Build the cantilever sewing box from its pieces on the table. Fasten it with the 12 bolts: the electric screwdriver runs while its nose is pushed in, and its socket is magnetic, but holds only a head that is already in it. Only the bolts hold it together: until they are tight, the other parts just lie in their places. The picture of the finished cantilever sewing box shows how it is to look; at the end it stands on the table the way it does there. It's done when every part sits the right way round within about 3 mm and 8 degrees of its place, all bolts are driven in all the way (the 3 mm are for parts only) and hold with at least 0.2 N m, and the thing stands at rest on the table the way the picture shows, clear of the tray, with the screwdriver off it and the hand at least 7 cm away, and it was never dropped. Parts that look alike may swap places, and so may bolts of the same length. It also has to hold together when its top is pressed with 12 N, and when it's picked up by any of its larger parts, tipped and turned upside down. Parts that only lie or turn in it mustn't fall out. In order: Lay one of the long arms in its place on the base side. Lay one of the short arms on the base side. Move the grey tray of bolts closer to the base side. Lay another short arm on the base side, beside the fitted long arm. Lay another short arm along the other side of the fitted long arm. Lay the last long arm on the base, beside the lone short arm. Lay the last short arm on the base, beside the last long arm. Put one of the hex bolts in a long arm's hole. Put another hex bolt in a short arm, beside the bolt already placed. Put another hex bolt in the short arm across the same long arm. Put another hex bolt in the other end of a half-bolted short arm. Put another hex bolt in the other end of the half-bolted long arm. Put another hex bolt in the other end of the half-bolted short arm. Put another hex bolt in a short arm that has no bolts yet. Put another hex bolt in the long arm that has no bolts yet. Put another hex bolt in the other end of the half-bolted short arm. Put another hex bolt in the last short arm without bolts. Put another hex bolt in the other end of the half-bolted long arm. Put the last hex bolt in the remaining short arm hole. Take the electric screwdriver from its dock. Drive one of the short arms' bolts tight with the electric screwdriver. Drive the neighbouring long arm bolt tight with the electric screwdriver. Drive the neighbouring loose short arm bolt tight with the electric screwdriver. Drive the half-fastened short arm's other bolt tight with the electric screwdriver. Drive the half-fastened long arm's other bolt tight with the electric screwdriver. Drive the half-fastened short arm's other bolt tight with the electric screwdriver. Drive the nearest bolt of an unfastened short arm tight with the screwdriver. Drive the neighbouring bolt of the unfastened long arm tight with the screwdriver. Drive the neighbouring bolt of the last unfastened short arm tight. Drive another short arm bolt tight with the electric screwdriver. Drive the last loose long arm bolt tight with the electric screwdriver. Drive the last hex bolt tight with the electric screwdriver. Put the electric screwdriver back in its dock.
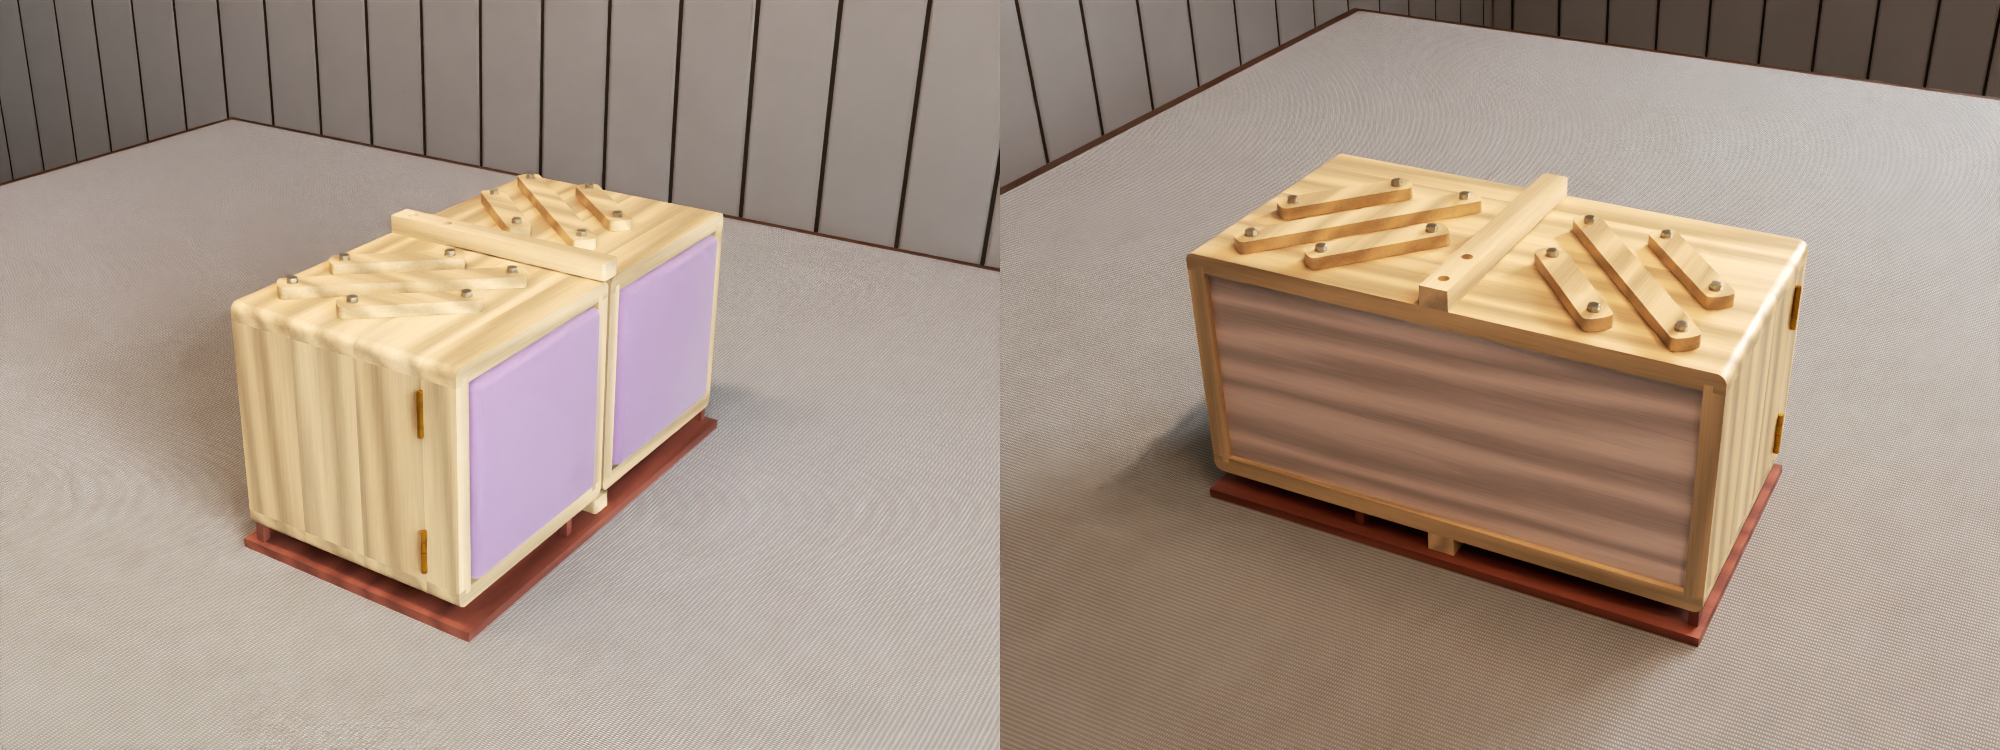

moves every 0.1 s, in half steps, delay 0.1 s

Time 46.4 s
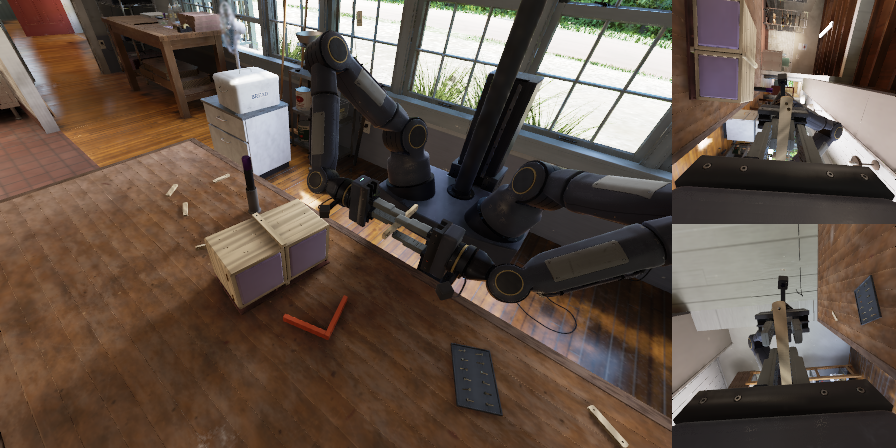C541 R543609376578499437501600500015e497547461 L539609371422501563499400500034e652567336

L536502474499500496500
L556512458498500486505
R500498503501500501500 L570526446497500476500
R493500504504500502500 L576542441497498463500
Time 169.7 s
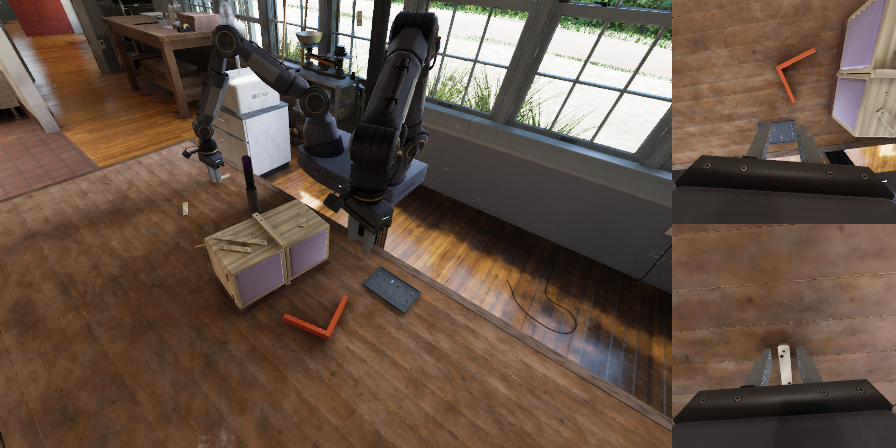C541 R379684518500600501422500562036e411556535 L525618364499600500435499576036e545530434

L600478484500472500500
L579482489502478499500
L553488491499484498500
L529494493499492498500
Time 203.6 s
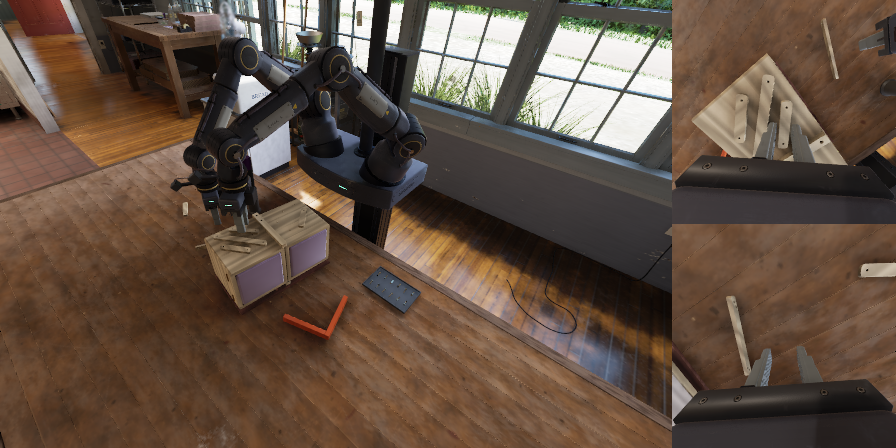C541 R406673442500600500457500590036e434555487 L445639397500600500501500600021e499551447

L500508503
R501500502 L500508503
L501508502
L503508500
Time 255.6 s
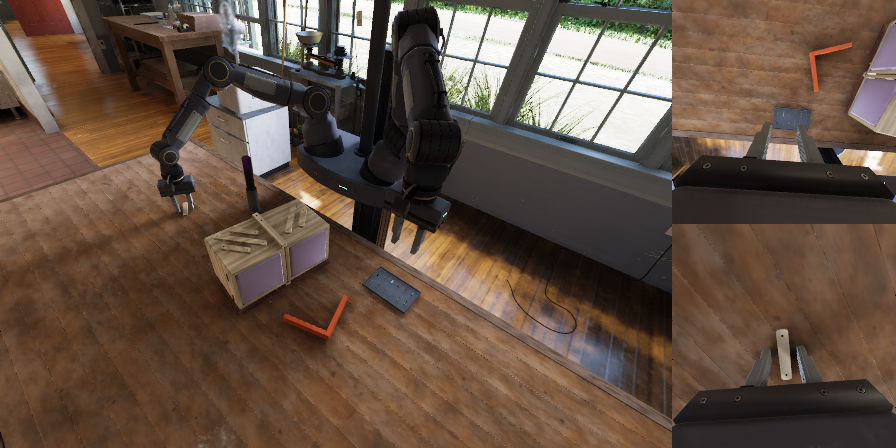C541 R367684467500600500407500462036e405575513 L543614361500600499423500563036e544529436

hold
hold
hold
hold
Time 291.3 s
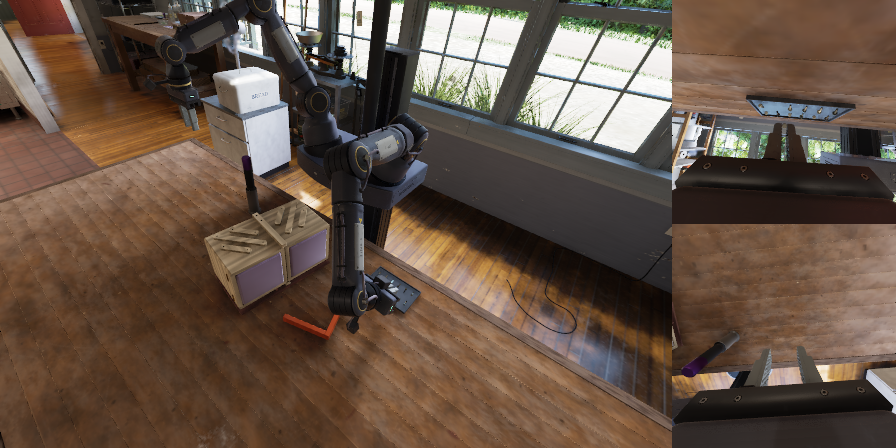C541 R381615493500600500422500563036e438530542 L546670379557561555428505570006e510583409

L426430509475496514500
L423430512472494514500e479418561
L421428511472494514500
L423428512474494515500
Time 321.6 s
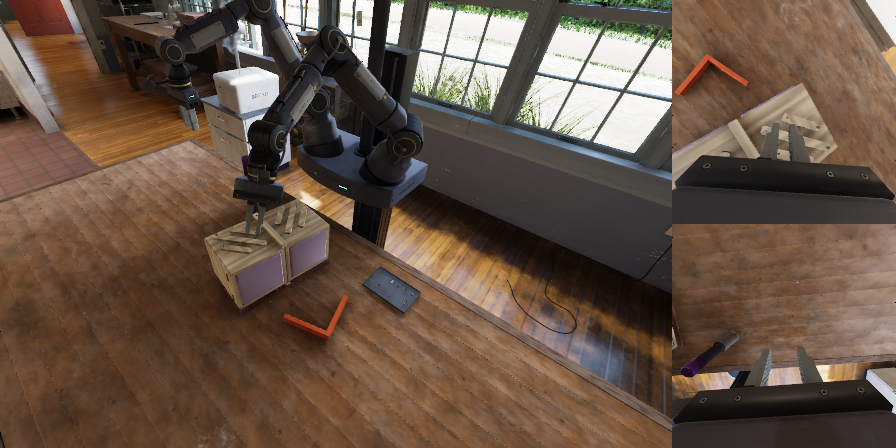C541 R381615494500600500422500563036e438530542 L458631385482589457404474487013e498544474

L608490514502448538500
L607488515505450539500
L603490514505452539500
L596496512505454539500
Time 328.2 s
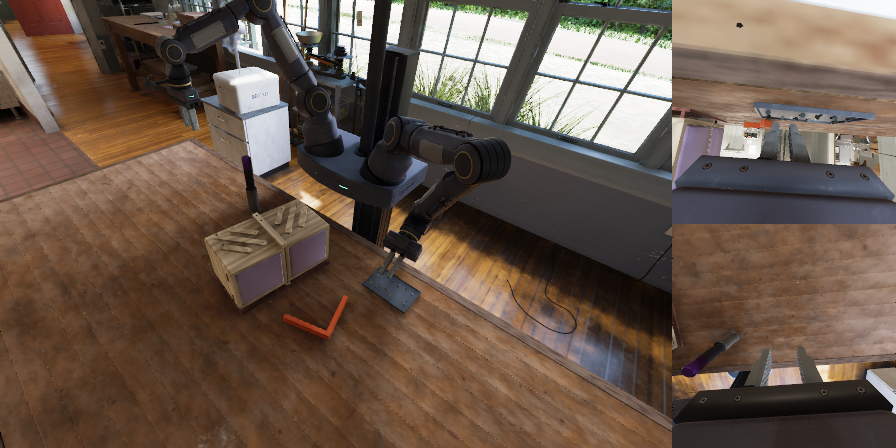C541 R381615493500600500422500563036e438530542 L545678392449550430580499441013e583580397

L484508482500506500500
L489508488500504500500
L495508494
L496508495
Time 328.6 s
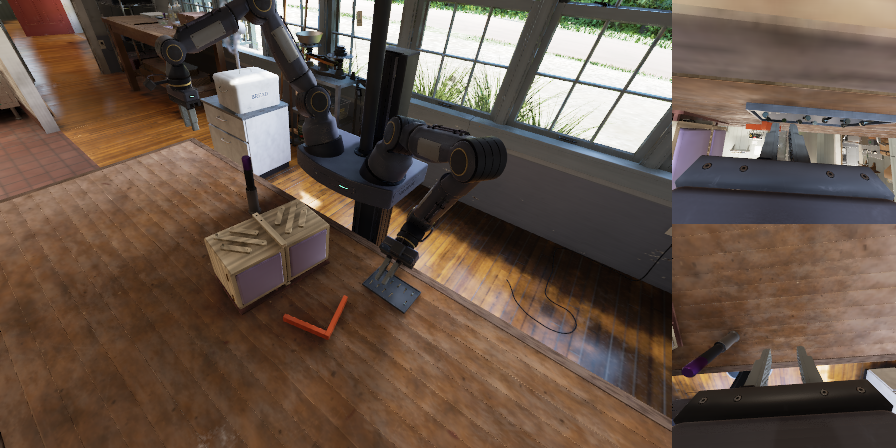C541 R381615493500600500422500563036e438530542 L542680388446550432578499437013e581580396

L496508495
L496508498
L497504500
hold
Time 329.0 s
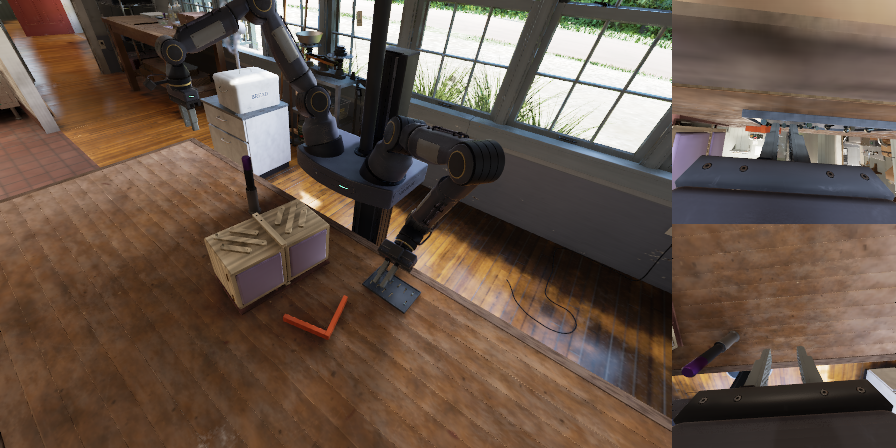C541 R381615493500600500422500563036e438530542 L541681388446550432578500437013e581581395

hold
L503502500502500499487
hold
hold
L501502502
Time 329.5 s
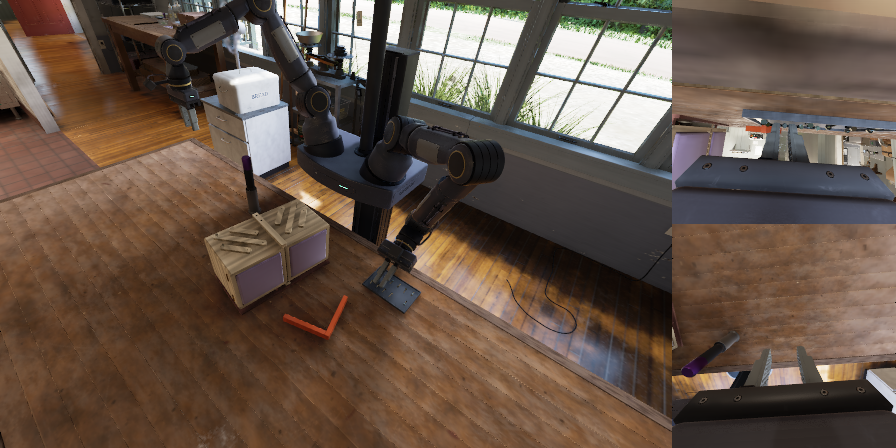C541 R381615493500600500422500563036e438530542 L541681387446550432578500437007e581581395

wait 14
L501500502499500498500
L498488501499502496500e486486502
L494470502496504490500
L483442505490512477500
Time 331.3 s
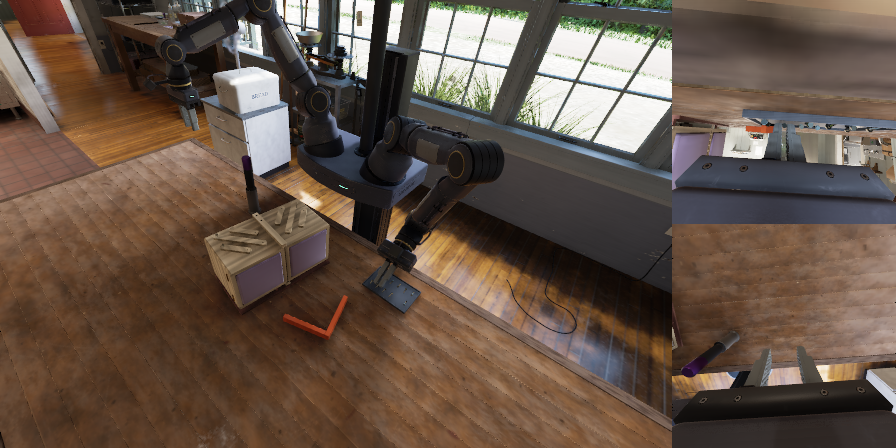C541 R381615493500600500422500563036e438530542 L540681387446550432578498437006e580580396

L473422505484522464500
L461410505480530456500
L456410504479532452500e434362579
L454408506479534449500
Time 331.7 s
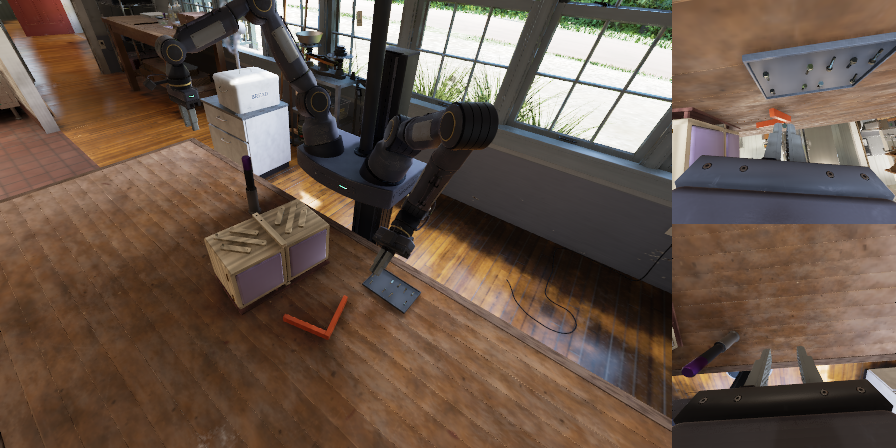C541 R381615493500600500422500563036e438530542 L534664388449557435562472427006e568552407

L454408506479536449500
L454414506482536452500
L450420504483536454500
L446434508486536457500
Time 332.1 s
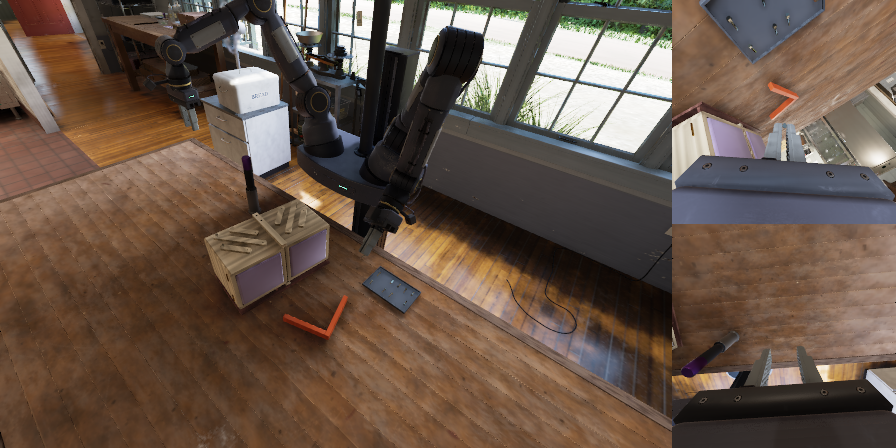C541 R381615493500600500422500563036e438530542 L525648389455564438531446422006e564533427

L444448509487536458500
L444460509488534462500
L444466509490534464500
L445472511489532467500
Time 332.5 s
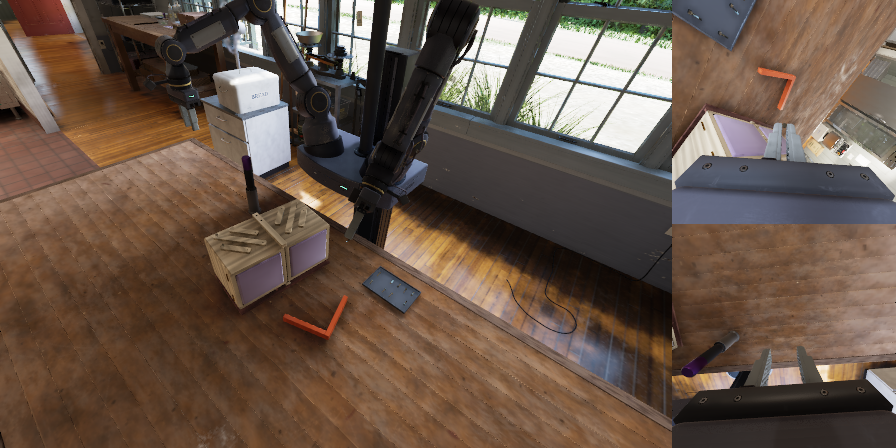C541 R381615493500600500422500563036e438530542 L514636390460571442494435424006e564524445

L440474510489536467500
L431476510490540464500
L423480512490542461500
L414484514488546460500
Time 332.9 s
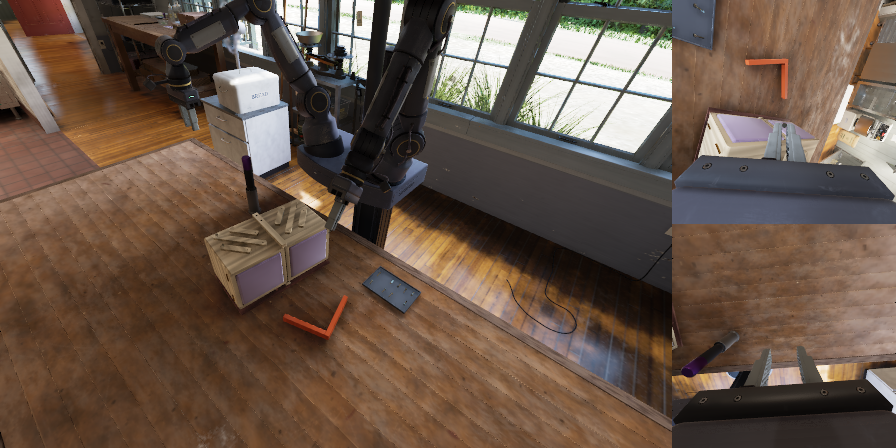C541 R381615493500600500422500563036e438530542 L499631392465578448455437437006e543521461

L408492514488548460500
L407502510491548460500
L402506509493550458500
L399508512495552461500
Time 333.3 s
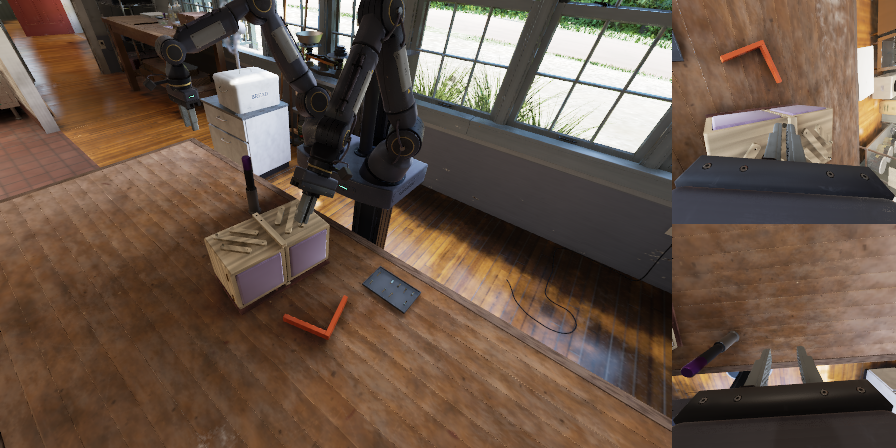C541 R381615494500600500422500563036e438530542 L482630395471583452424450459006e526525471

L397508513497552463500
L397510510495552464500
L397510510497554466500
L400510511499554466500
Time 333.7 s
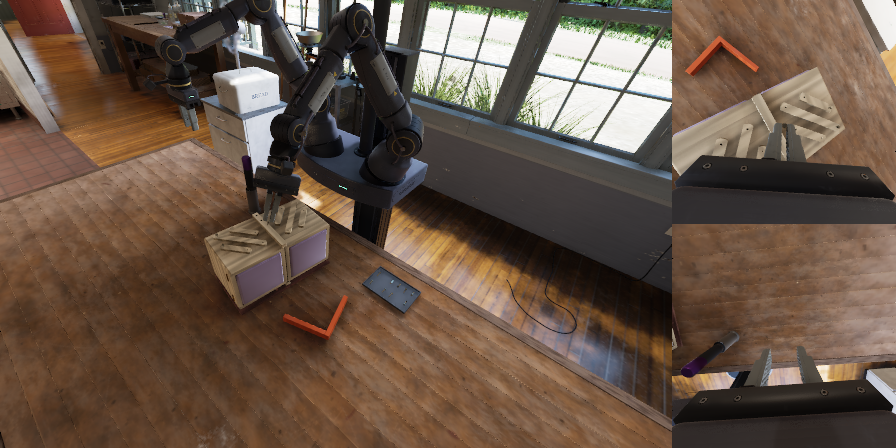C541 R381615494500600500422500563036e438530542 L457632397480589459403477498006e507537473

L410510510500550470500
L427512508500540476500
L451514505501528483500
L479518503501516492500
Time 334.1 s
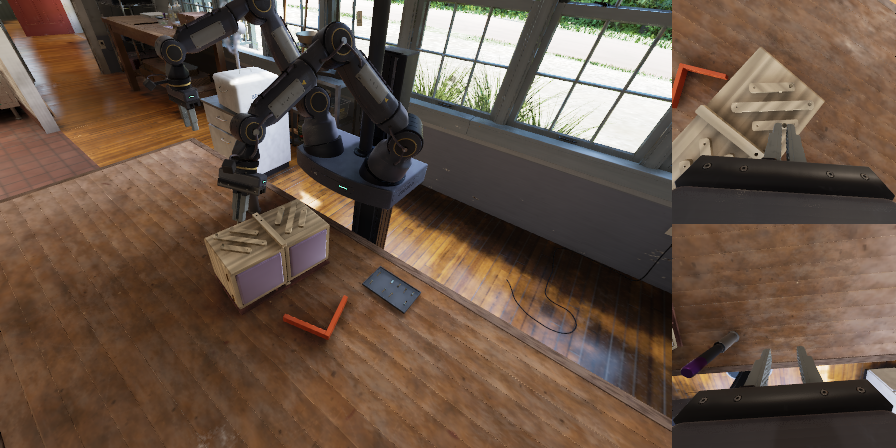C541 R381615494500600500422500563036e438530542 L439635399486593465405497530006e498545467

L496516501
hold
hold
hold
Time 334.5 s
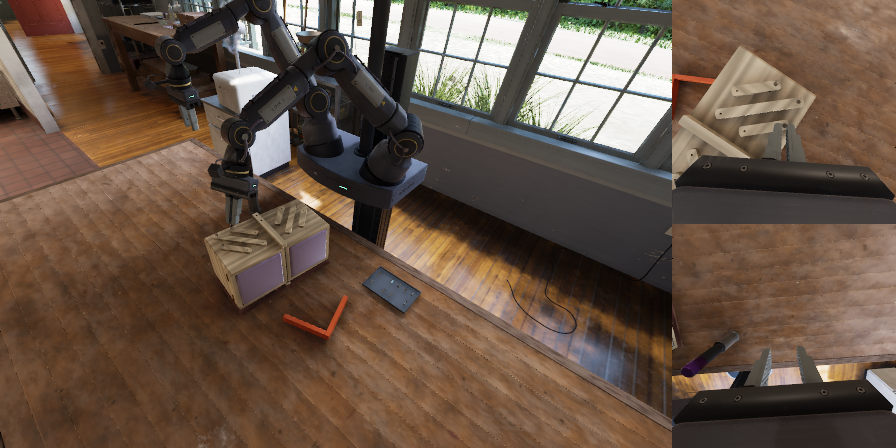C541 R381615494500600500422500563036e438530542 L438637399487593466406499534006e497547466

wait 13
L503500500
L504504502
L507508502
L506510500
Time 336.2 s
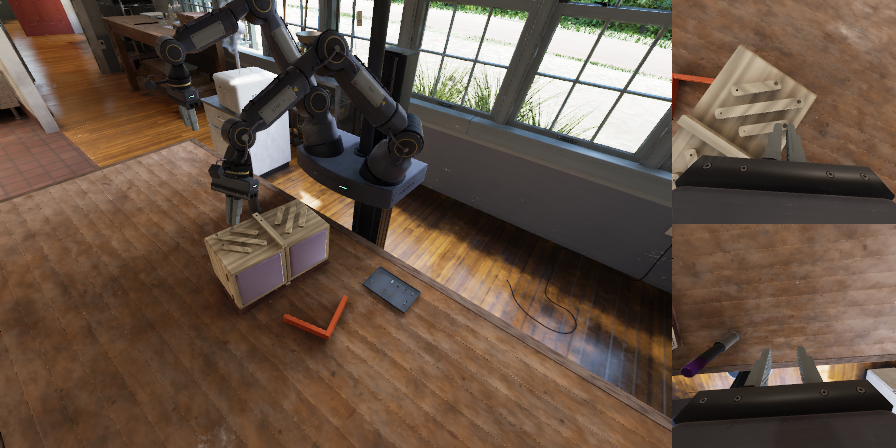C541 R381615494500600500422500563036e438530542 L438638399487593466406499534006e497547467

L504508502
L503504500
hold
hold
hold
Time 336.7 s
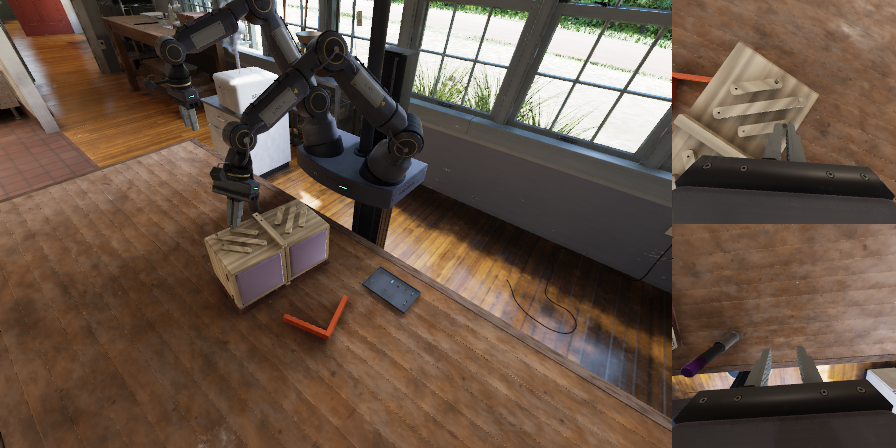C541 R381615494500600500422500563036e438530542 L438639399487593466406499534006e496547466

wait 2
L504502502
L504504502
L501504502
L501506502
L503498500
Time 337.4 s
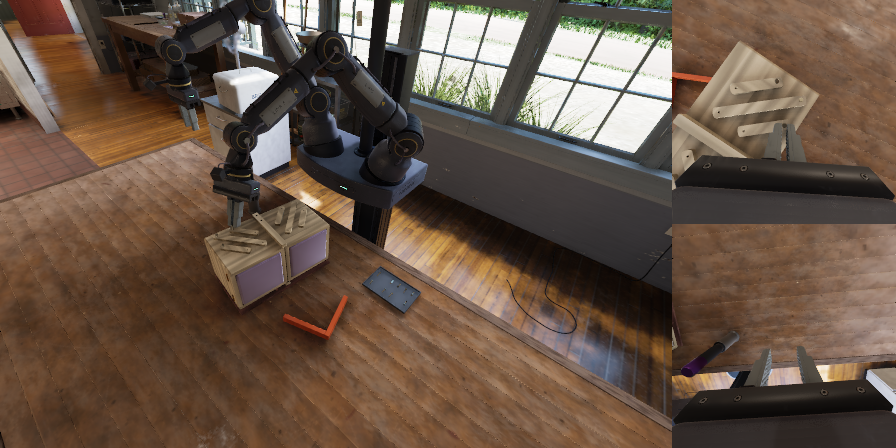C541 R381615494500600500422500563036e438530542 L438640399487593465406499534006e496547467

L503498500
hold
hold
hold
hold
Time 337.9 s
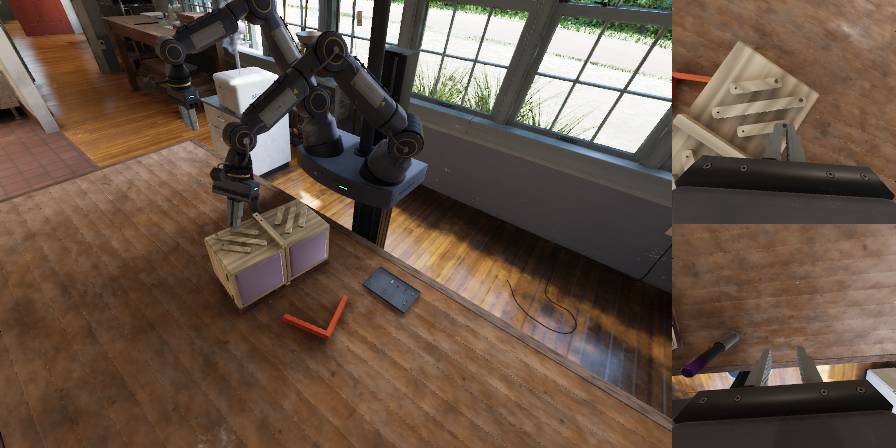C541 R381615494500600500422500563036e438530542 L438640399487593466406499534006e496547466

hold
L503500500
L501502502
L503506500
L503508500
L503498500
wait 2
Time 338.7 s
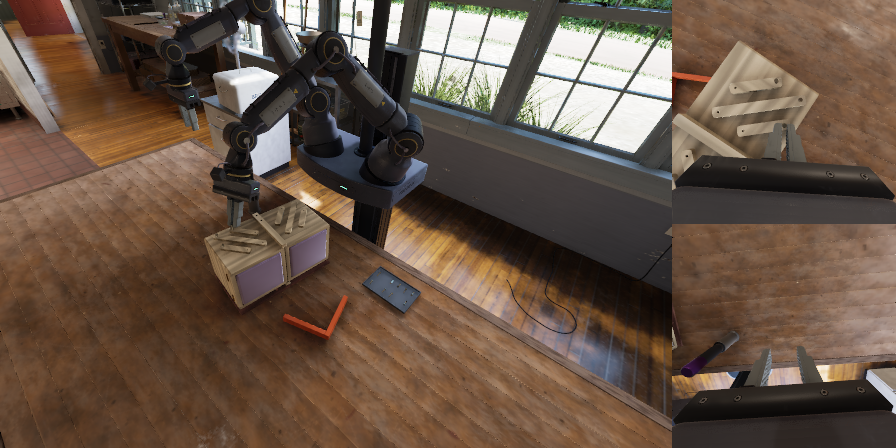C541 R381615494500600500422500563036e438530542 L438640400487593466406499534006e496547467

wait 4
L503500500
L503502503
L504504502
L504508502
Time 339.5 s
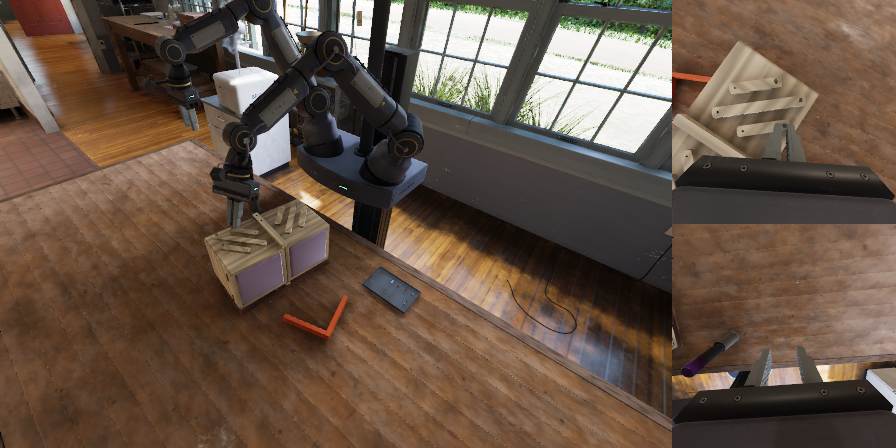C541 R381615494500600500422500563036e438530542 L438640400487593465406499534006e496547466

hold
L503502500
hold
hold
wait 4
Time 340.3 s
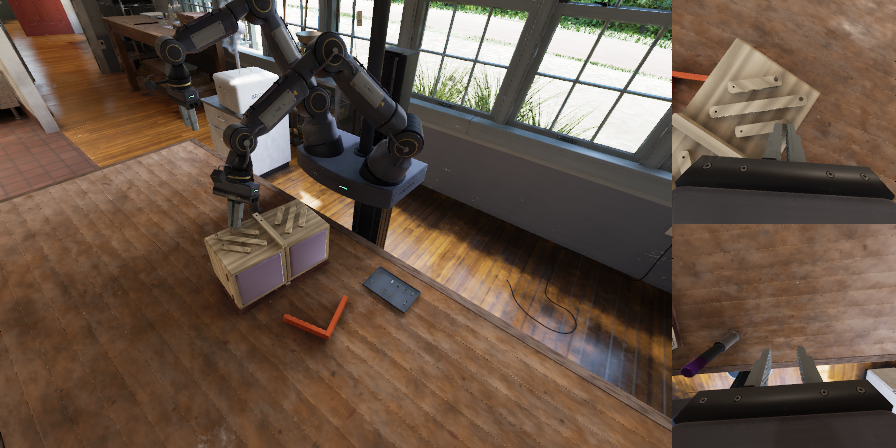C541 R381615494500600500422500563036e438530542 L438641400487593466406499534006e496548466

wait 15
L503500500500500500514
hold
hold
hold
hold
hold
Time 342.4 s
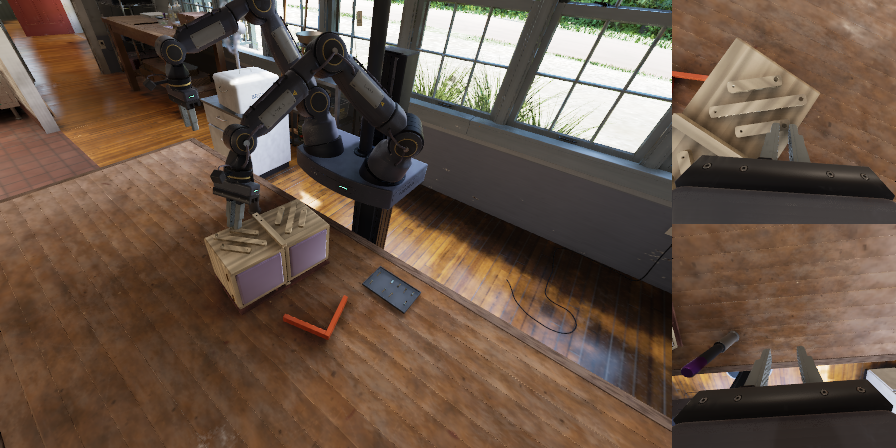C541 R381615494500600500422500563036e438530542 L438641400487593466406499534020e496548466

L504492499
L506478500500498503500
L511462501500492506493
L533450498501480513500
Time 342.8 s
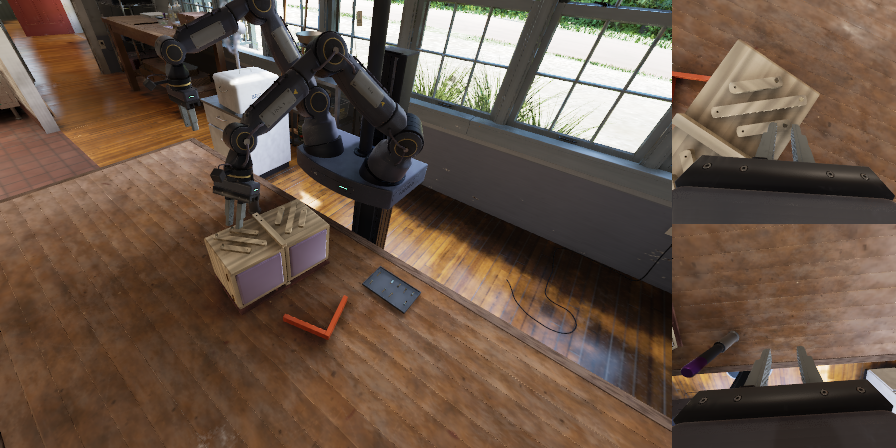C541 R381615493500600500422500563036e438530542 L438640400487593466406499533020e496547466

L558448497500468521500
L585458494501456528500
L601468494501450531500
L610474491502446536500
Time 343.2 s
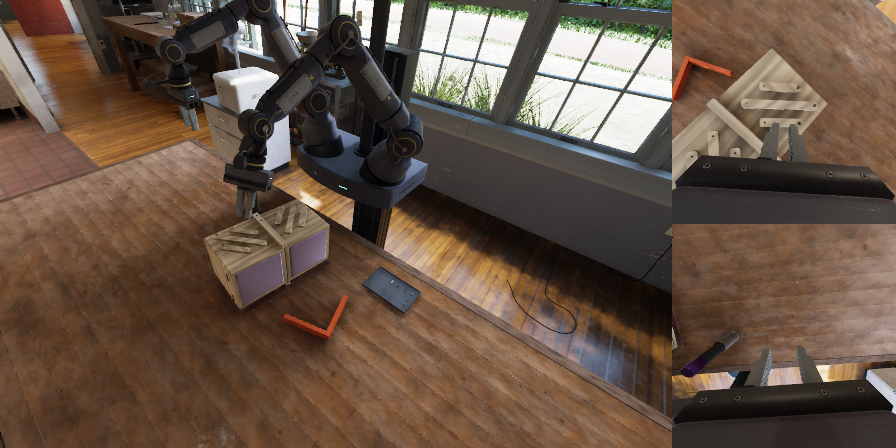C541 R381615494500600500422500563036e438530542 L452630399481590462402482508013e509535472

L604476491503448537500
L607480491505448539500
L604484491506450537500
L600494492507450539500
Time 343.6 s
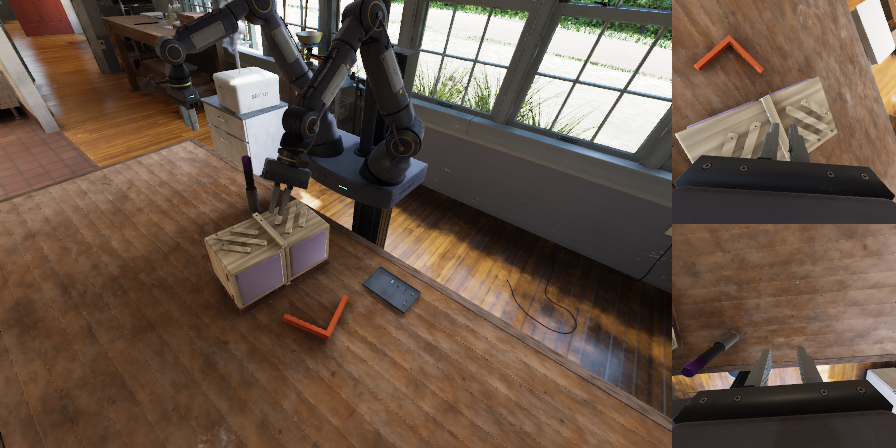C541 R381615494500600500422500563036e438530542 L473625397472585456414457472013e525526474

L597504492509450540500
L593514493509450540500
L591522494512452540500
L578526495510460536500
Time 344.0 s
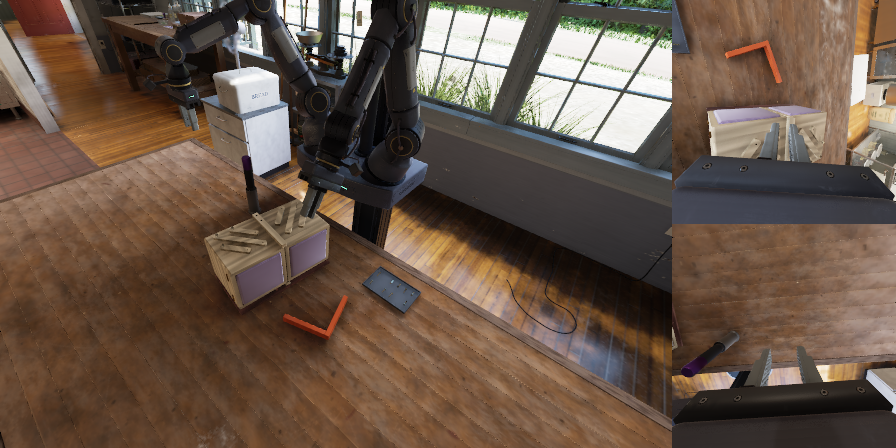C541 R381615494500600500422500563036e438530542 L492627395465579450445439443013e543520465

L568526496509466532500
L560524495508470527500
L553524496508474527500
L547526499507476526500
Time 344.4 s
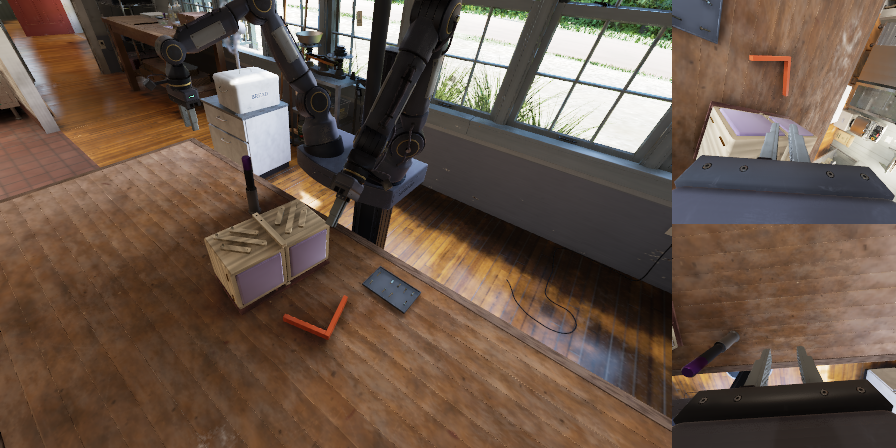C541 R381615493500600500422500563036e438530542 L505632394461575446472435429013e559521453

L547528499508476525500
L550534499510474526500
L558542497512472532500
L564552497515468538500
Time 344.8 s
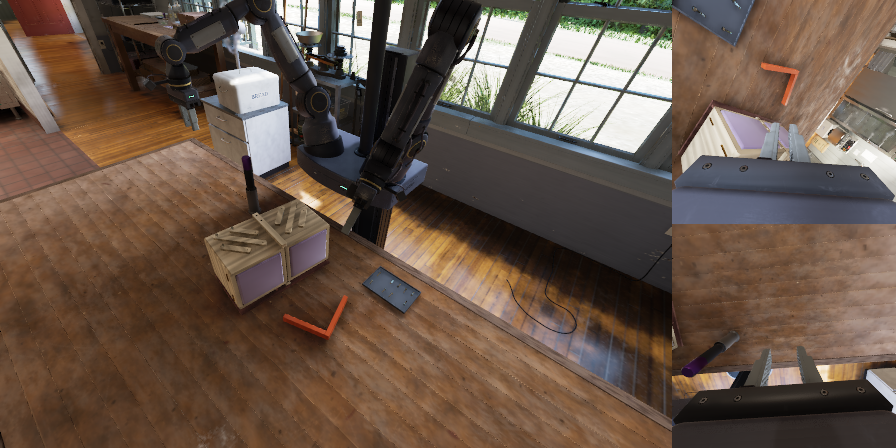C541 R381615494500600500422500563036e438530542 L516639394457570443501437423013e566526440

L568560496516466542500e496554402
L573570495520462547500
L574574496521462548500
L573572495521464551500
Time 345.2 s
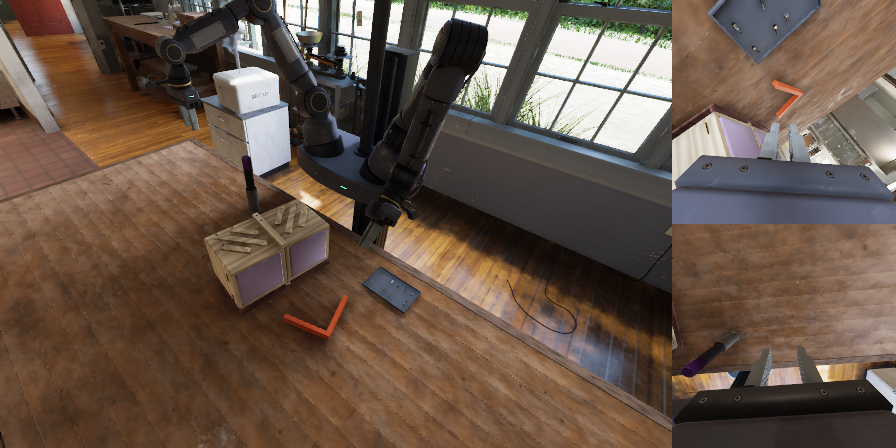C541 R381615493500600500422500563036e438530542 L530652392451563439538453420013e568540418

L577572496521466551500
L578570498521468548500
L571566499520472544500e572606455
L560562498517476538500
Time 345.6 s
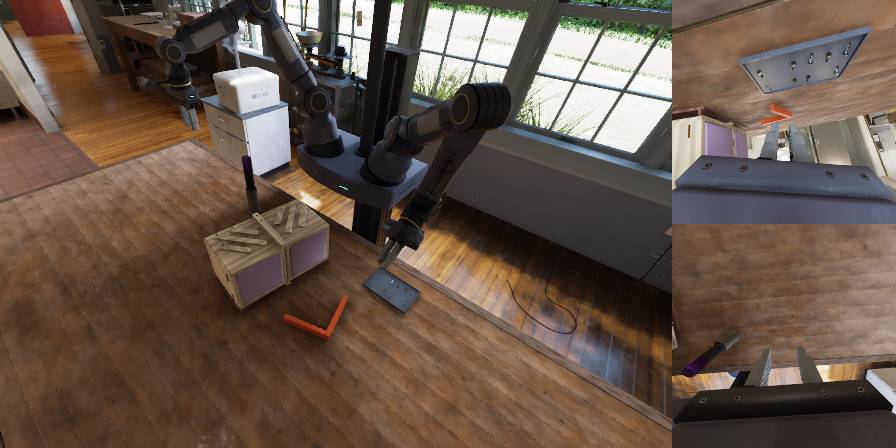C541 R381615493500600500422500563036e438530542 L545667391445554436568483428013e584564404

L537550500510486523500
L517536501505492512500
L504520502
hold
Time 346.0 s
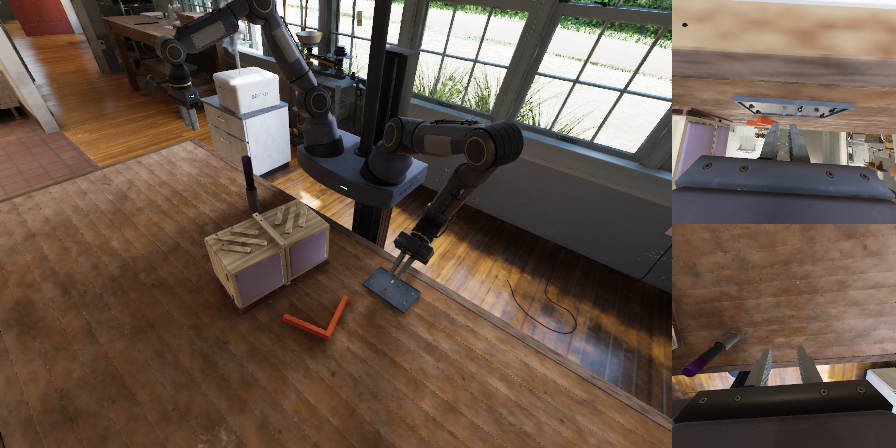C541 R381614493500600500422500563036e438530542 L552676391443550434575499434013e590574401

hold
hold
hold
hold
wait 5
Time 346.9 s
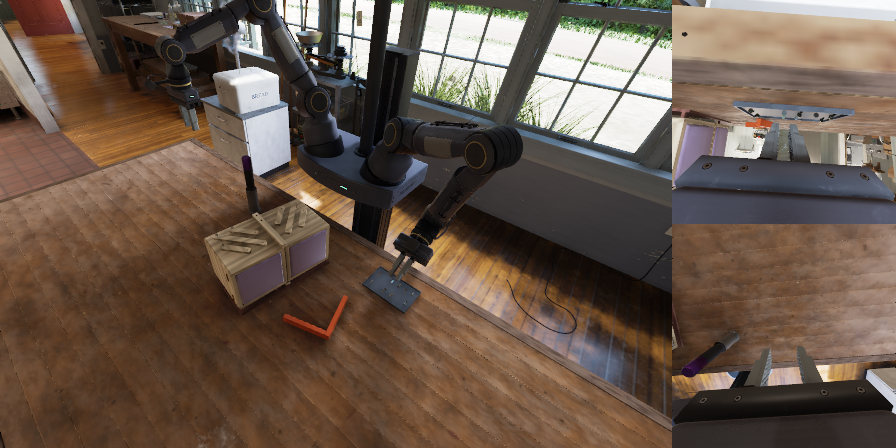C541 R381615493500600500422500563036e438530542 L552677391444550434576499435013e590575400

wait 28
L493500495500504500500
L484502485500510500500
L477506477500512500500
L476508476500512500500
L480508480500510500500
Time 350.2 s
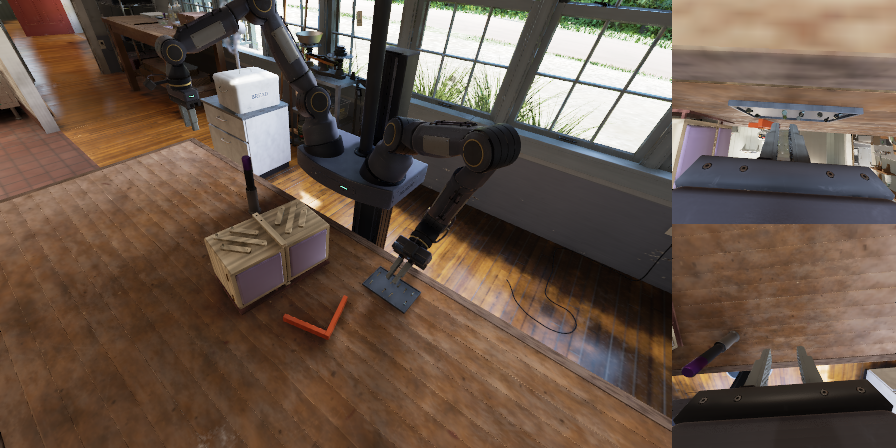C541 R381615493500600500422500563036e438530542 L548678388440550438571499430013e587574400

L487506488500506500500
L492508494
L496508495
L496508495
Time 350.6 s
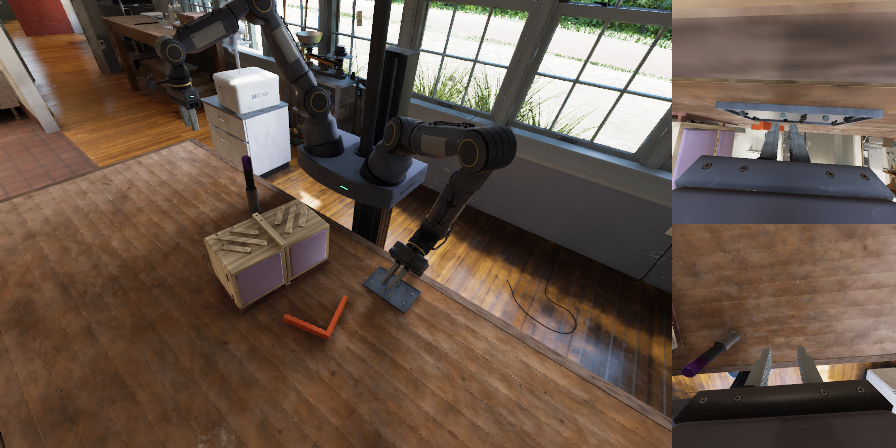C541 R381615493500600500422500563036e438530542 L546680385437550440569499427013e586575399

L496508495
hold
L500502500
L501500502500500500487
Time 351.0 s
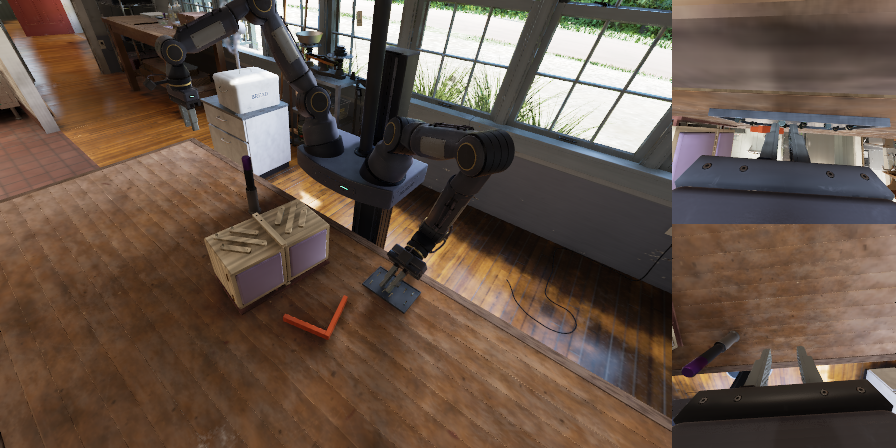C541 R381615493500600500422500563036e438530542 L545681384437550440569499427013e585577398

hold
hold
hold
hold
hold
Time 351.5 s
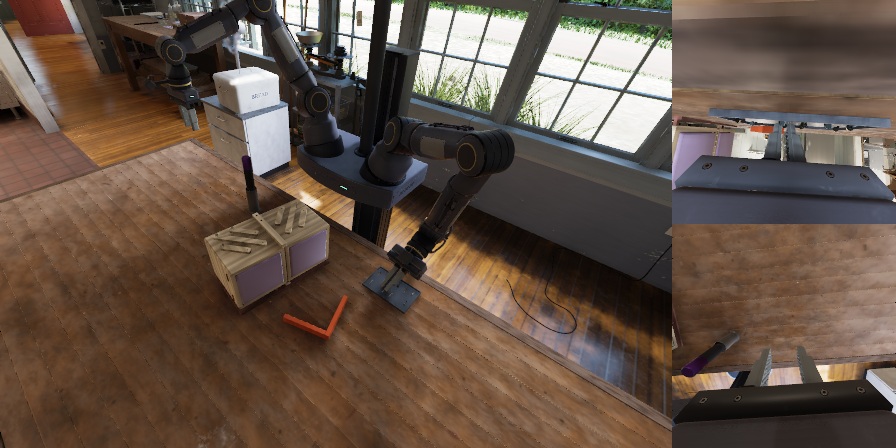C541 R381615493500600500422500563036e438530542 L545681384437550440569499427006e585577398

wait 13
L500492500497502497500
L494476500496504493500
L482458500490510482500e464444510
L463444500484518469500
L449434500477526459500
